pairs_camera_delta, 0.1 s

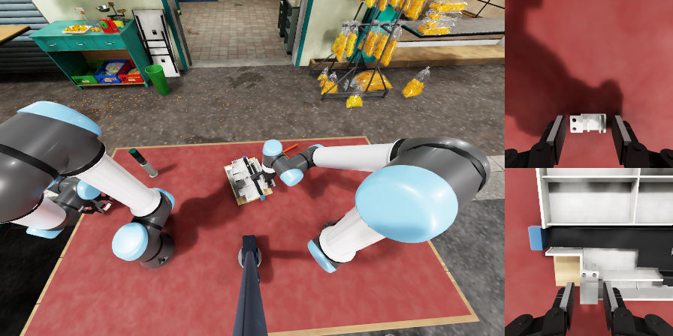R 83 77 903, 1 56 83, -37 -76 53, 29. L -763 193 866, 0 55 83, -44 75 -50, 47. Camera 852, 0 -56 -83

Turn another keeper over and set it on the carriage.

R: position x=+0 y=+0 z=+0 | L: grip=-5
